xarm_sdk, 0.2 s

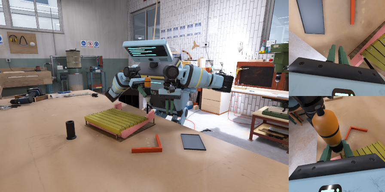R 509 194 961, 23 80 -56, 96 -27 0, 34. L 498 327 885, 1 0 -100, 34 -94 0, 11. Base. Camera 1240 719 1153, -78 -59 -22, -60 80 0
right.set_servo_cartesian([508.7, 194.1, 961.1, 179.6, -56.1, 74.7])
right.set_gripper_position(267)
left.set_servo_cartesian([498.3, 327.3, 884.7, -179.9, -0.4, 20.1])
left.set_gripper_position(89)
base.move(0.0, 0.0, 0.0)

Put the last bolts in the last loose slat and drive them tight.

right.set_servo_cartesian([509.7, 193.8, 958.0, 179.6, -56.1, 74.7])
right.set_gripper_position(0)
left.set_servo_cartesian([498.4, 327.4, 884.6, -179.9, -0.4, 20.1])
